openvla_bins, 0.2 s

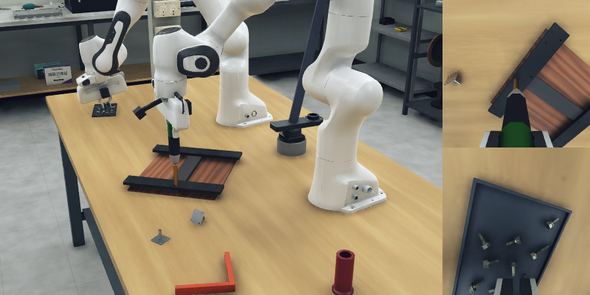R -475 -179 2393, 17 88 45, 89 -33 31, 7. L -136 -48 1634, 1 92 39, -38 -36 85, 30. Camera 789, -1 -92 -39

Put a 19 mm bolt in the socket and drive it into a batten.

128 128 128 128 128 128 26 128 128 128 128 128 128 2
